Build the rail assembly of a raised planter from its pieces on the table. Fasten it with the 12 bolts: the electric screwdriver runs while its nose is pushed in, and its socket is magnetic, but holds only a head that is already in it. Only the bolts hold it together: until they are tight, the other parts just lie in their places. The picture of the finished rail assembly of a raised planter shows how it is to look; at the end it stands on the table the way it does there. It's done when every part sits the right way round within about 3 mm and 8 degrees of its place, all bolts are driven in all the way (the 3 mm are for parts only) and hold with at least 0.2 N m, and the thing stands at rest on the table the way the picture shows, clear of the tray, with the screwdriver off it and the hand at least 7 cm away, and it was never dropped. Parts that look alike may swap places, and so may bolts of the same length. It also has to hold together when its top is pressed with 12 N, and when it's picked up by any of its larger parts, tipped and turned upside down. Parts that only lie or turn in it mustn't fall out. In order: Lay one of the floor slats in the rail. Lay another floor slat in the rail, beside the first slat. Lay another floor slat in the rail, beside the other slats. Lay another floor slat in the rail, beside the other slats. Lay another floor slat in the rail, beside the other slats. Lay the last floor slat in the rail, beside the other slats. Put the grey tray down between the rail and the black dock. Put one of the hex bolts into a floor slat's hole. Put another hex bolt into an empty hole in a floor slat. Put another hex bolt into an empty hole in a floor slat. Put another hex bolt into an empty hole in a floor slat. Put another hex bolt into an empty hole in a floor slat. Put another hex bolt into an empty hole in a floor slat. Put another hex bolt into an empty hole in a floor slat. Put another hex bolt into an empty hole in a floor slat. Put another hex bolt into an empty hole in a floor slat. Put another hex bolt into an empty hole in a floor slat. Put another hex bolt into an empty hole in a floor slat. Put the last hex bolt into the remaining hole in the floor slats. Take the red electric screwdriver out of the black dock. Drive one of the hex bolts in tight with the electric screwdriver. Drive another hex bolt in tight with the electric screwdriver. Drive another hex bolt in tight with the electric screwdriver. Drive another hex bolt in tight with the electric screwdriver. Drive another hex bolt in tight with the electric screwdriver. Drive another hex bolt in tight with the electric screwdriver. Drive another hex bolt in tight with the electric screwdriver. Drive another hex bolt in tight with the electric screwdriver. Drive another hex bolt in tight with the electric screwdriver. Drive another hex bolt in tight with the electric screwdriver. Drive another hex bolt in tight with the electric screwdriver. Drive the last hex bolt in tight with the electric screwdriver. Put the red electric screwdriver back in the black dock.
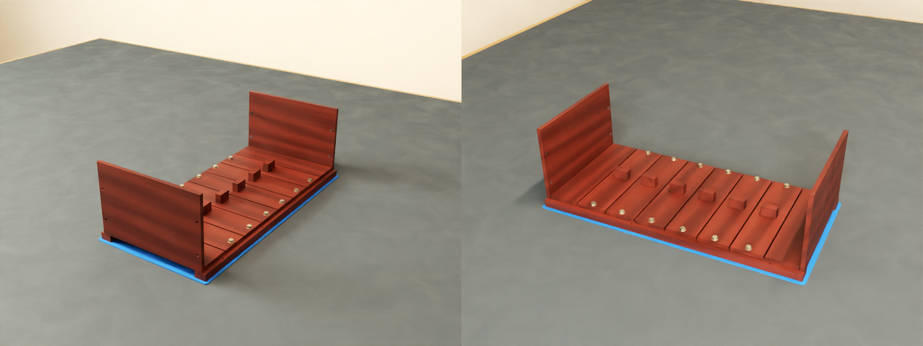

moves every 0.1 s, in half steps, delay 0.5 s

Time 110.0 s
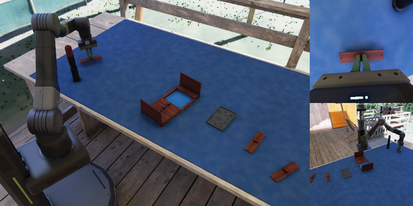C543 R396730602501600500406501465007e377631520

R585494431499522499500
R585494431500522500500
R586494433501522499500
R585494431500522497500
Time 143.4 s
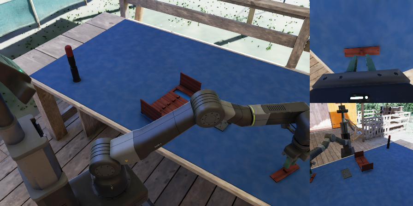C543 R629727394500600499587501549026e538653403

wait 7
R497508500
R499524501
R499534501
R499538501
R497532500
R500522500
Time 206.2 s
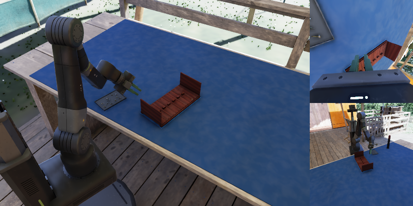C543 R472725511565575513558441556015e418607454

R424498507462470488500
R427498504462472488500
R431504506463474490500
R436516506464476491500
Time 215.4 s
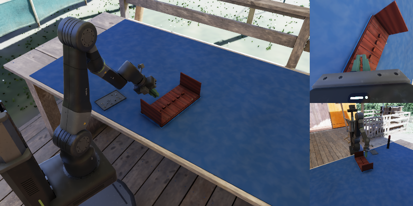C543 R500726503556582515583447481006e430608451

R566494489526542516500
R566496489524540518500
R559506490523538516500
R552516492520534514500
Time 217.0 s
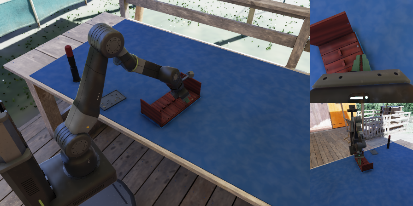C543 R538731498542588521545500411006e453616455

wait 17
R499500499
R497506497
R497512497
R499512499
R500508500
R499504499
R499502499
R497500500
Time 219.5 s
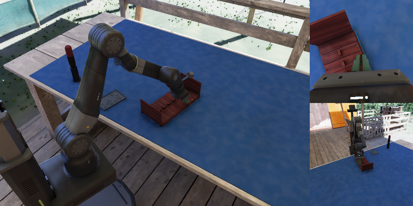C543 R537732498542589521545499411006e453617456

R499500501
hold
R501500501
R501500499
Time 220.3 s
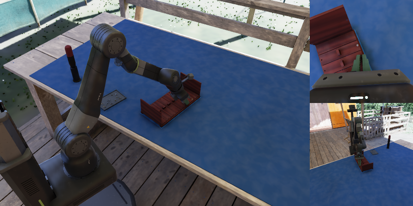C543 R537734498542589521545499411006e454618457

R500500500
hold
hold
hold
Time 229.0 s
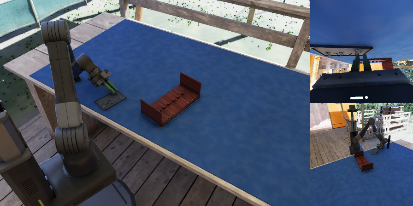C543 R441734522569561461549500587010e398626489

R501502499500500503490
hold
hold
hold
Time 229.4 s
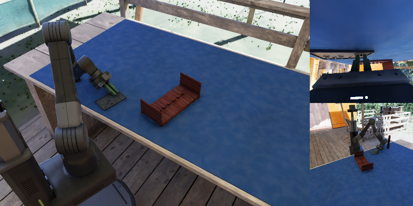C543 R442737522569561461549500587010e398628490

R501502499500500500500
hold
hold
hold
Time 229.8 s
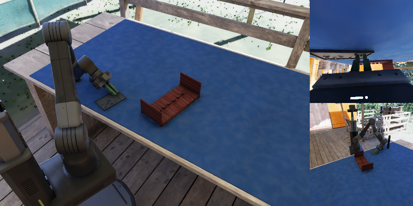C543 R442737522569561461549500587010e398628490

hold
hold
hold
hold
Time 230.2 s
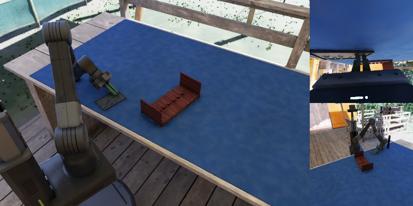C543 R442737522569561461549500587006e398628490

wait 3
R503496497501500501500
R510482496506502500500
R524466490513506501500
R549464480528510502500
R570472473540516502500
R579484470544520503500
R581492470545522505500
R583494471547524506500
R583494471547524509500
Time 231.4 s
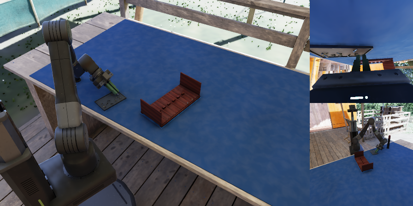C543 R445733521568563462551497586006e400624486

R581494470545526510500
R581492470543526510500
R581492470543526510500
R583492471543528513500
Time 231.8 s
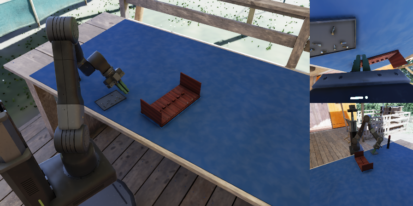C543 R461730515561575475563473573006e412615473

R581492470540530516500
R581492470540530516500
R581492470539530518500
R583490471537530519500
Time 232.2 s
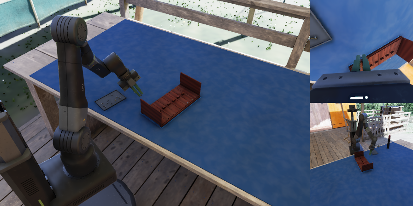C543 R479729509552585491578458547006e422610461

R583490471537530522500
R581490470535528525500
R579492473532528525500
R573496476530528523500
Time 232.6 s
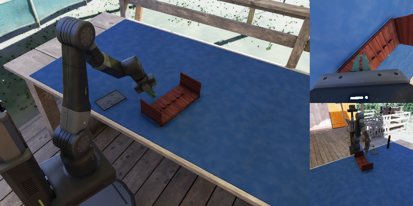C543 R497727502541591509590458514006e430608452

R565508476527524523500
R552518480522518521500
R531526488513512512500
R514526494506506506500
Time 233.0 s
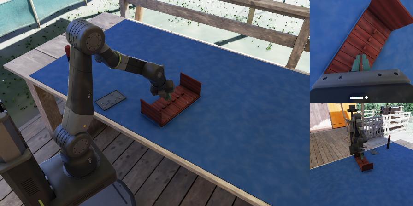C543 R516726496530592526595474484006e439609447

R503514497
hold
hold
hold
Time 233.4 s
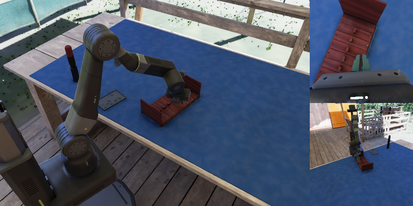C543 R530728491520589540593496463006e452613445

hold
hold
hold
hold
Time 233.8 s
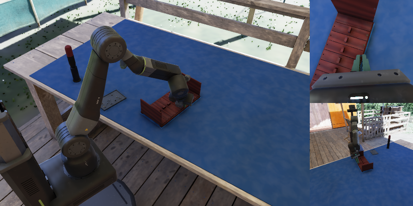C543 R532731490519589542592499461006e456615445

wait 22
R497502500
R497508503
R496510504
R497508503
R499506499
R499506499
hold
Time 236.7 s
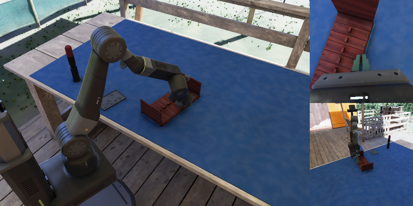C543 R532732490519589542592499461006e456615445

R496500502
hold
R499500501
hold
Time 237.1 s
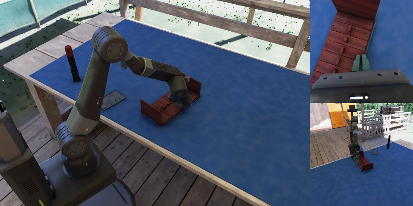C543 R532734490519589542592499461006e457615446

R501500501
R501500499
R500500497
hold
R497500500
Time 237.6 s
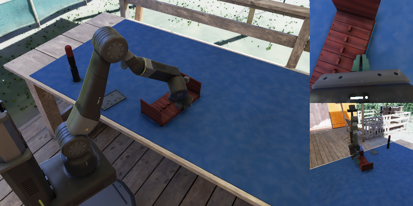C543 R531734491519589542592499461006e457616447

R499500501
hold
hold
hold
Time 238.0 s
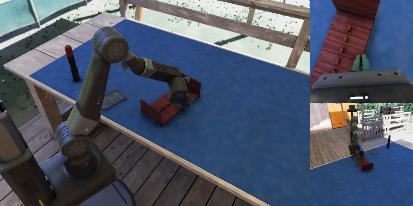C543 R532735490518589542592499461006e458616447

hold
hold
hold
hold
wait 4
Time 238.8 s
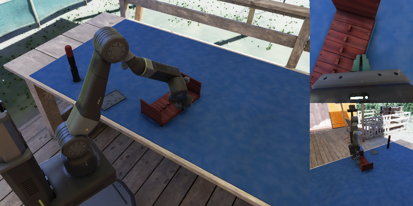C543 R532735491518589542592499461006e458616447

hold
hold
hold
hold
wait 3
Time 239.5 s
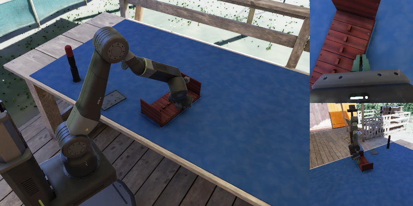C543 R532735491518589542592499461006e458616447

hold
hold
hold
hold
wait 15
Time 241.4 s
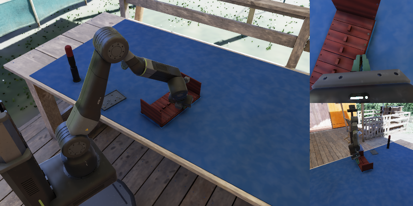C543 R532735491518589542592499461006e458616447

hold
hold
hold
hold
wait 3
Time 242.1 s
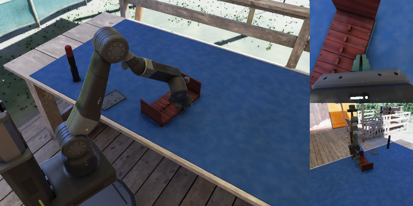C543 R532735491518589542592499461006e458616447

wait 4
R499498501501500499514
R499498501501500499505
hold
R500498500500500500500
hold
hold
hold
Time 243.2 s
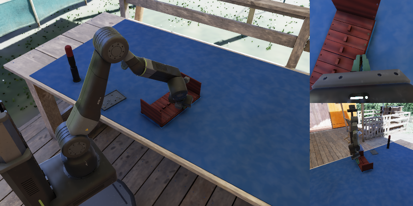C543 R532735491519589542592499461006e458616447

hold
R497498500
R492486500497500500500
R483470500496500502504
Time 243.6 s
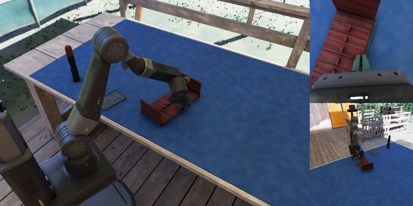C543 R532735491518589542592499461006e458616447

R458466504486500506500
R428472509473500511500
R407482513466500515500
R401490514464500515500
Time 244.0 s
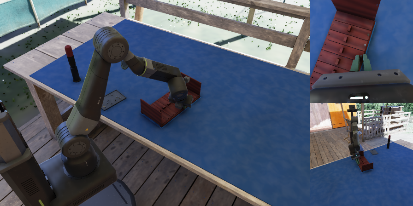C543 R532734491519589542592499461011e458616447

R397496515461500515500
R394500515462500516500
R394500515462498516500
R396498514461498518500
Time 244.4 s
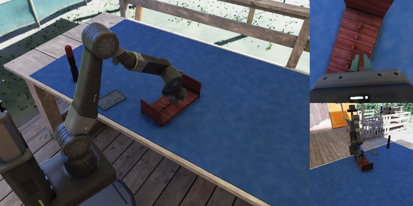C543 R520728492513595529592499461015e449612447

R394498512461500518500
R396498511462500516500
R396496511462500519500
R394496512462500519500
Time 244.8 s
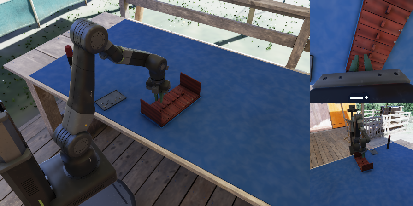C543 R498727496503600501592498461015e439610452

R394496512462500519500
R393494514462500519500
R397496515462500519500
R400498515464500518500
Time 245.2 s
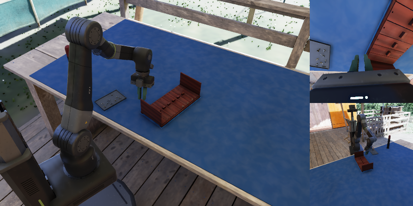C543 R476727499492596472593497462015e433612460

R407506513466500518500
R418516510471502516500
R444526507480502512500
R470530502490502507500
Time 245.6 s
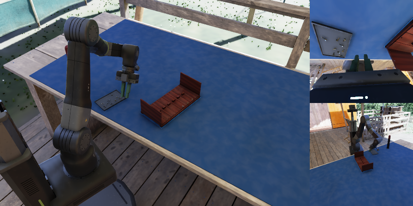C543 R450725502479579443593498463015e427618475

R489522500
hold
hold
R501500499500500500500
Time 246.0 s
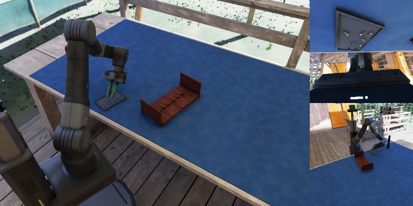C543 R434728505473564428593498463015e423624485

hold
hold
hold
hold
hold
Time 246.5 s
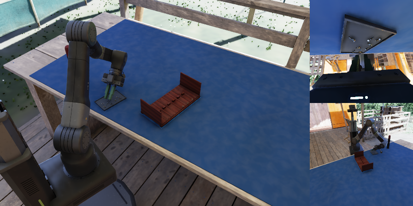C543 R432731505471562427593499463015e422627490

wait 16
R499498499
hold
hold
hold
hold
hold
hold
hold
hold
hold
hold
hold
hold
hold
hold
R498500496500500500496
R497504494
R496510493
R494512492499500501506
R494512492
R497512492501500501500
R498512493
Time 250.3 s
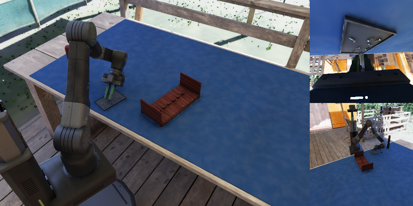C543 R432732505471562427593499463015e422628490

R497512494
R498510496
hold
hold
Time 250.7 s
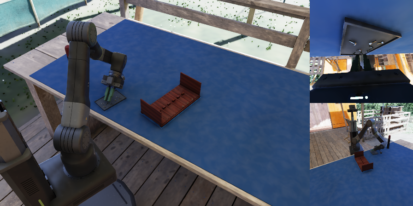C543 R431734504471561426593499463011e422629491

R499500499500500500489
hold
hold
R501500499
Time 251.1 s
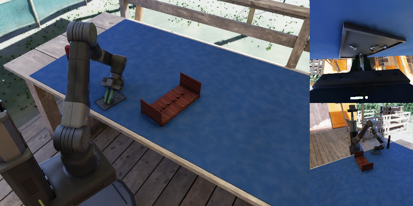C543 R431737503471561426593500463011e422630492

hold
hold
hold
hold
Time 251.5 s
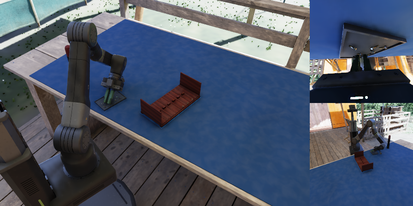C543 R430737503471561426593500463008e422630492

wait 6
R503496497501500499500
R510482496506500497500
R524468492510500496500
R549466486520500491500
R575474480529500487500
R589484477536500485500
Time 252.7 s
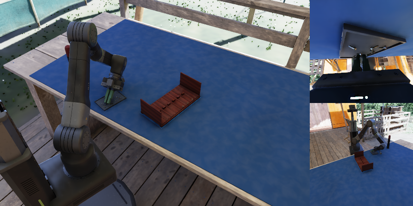C543 R431737503471561426593500463006e422630492

R596490478538500484500
R599494478539500482500
R599496478539500482500
R599496478539500482500
